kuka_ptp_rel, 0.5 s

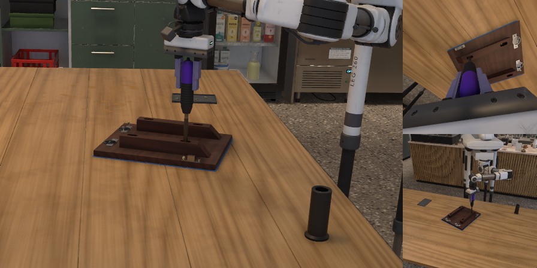R joints -32 98 86 111 81 91 63, 658 -191 196, -1 0 -100, 60 -80 -1, 31. Torso joints 632. Base. Camera 1482 1165 591, -51 -80 -31, -85 53 5

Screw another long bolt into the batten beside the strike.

PTP_REL {A1 -0.08, A2 -0.41, A3 0.59, A4 0.22, A5 0.58, A6 -0.43, A7 -0.04}
GRIP(0.3)
